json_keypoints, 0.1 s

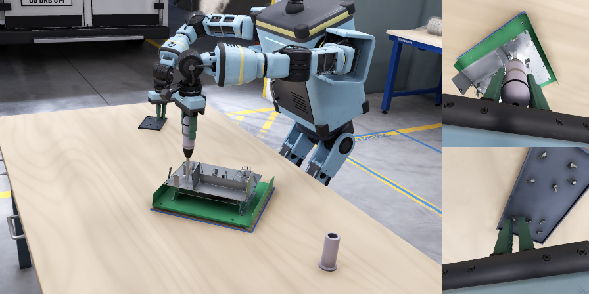R 456 -409 777, 1 -6 -100, 100 6 1, 11. L 649 315 998, -2 0 -100, 0 -100 0, 36. Base. Camera 1231 1580 1546, -44 -81 -39, -89 46 6
{"right": {"points": [454.8, -401.4, 896.8, 440.4, -409.7, 777.0, 471.3, -407.9, 777.1]}, "left": {"points": [651.4, 315.3, 1117.7, 649.4, 287.4, 997.7, 649.1, 343.2, 997.7]}, "base": [0.0, 0.0, 0.000]}

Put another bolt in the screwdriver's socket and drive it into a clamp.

{"right": {"points": [453.9, -401.7, 896.7, 439.1, -409.9, 776.8, 470.9, -408.3, 777.0]}, "left": {"points": [651.2, 315.9, 1117.4, 649.2, 306.0, 997.4, 649.1, 326.0, 997.4]}, "base": [0.0, 0.2, 0.000]}
